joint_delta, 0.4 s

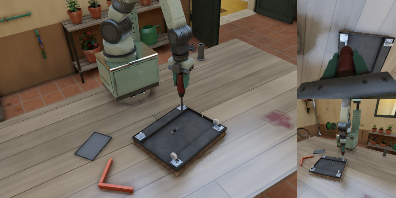R joints -36 26 -15 132 17 24 67, 320 108 188, 0 0 -100, 86 50 0, 35. Camera 1191 -469 869, -73 35 -58, 48 87 -9

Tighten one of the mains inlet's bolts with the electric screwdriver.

R501497501504501496498465
